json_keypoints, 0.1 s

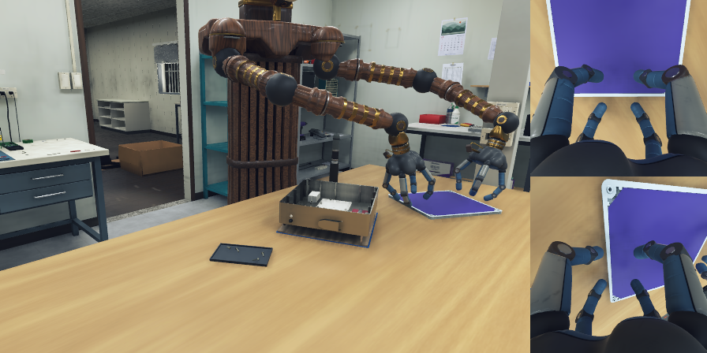R 652 308 805, 4 34 -94, 78 57 24, 79, tips 0 -49 179, 50 0 179, 0 50 179, -50 0 179. L 685 582 806, -4 -34 -94, -78 -57 24, 79, tips 0 50 179, 49 0 179, 0 -49 179, -50 0 179. Base. Camera 1654 -654 1198, -91 34 -25, 35 94 1
{"right": {"points": [646.5, 267.8, 917.6, 612.7, 279.8, 792.8, 690.5, 336.8, 816.8], "thumb": [0.0, -49.5, 178.7], "index": [49.6, 0.0, 178.6], "middle": [-0.1, 49.5, 178.8], "ring": [-49.5, 0.2, 178.9]}, "left": {"points": [690.3, 622.8, 918.5, 646.2, 553.4, 817.9, 724.1, 610.0, 793.7], "thumb": [0.0, 49.5, 178.9], "index": [49.3, -0.3, 178.8], "middle": [-0.1, -49.3, 178.6], "ring": [-49.5, 0.4, 179.1]}, "base": [0.0, 0.0, 0.000]}

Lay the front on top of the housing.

{"right": {"points": [646.9, 269.2, 910.0, 612.9, 282.0, 785.1, 691.2, 339.2, 809.8], "thumb": [0.0, -50.4, 179.0], "index": [50.0, 0.0, 179.3], "middle": [-0.1, 49.6, 179.3], "ring": [-49.8, 0.2, 179.1]}, "left": {"points": [691.0, 621.1, 909.1, 647.3, 551.9, 808.3, 725.0, 609.0, 784.4], "thumb": [0.0, 49.6, 178.9], "index": [49.4, -0.3, 178.7], "middle": [-0.1, -49.4, 178.6], "ring": [-49.6, 0.4, 179.0]}, "base": [0.0, 0.2, 0.000]}
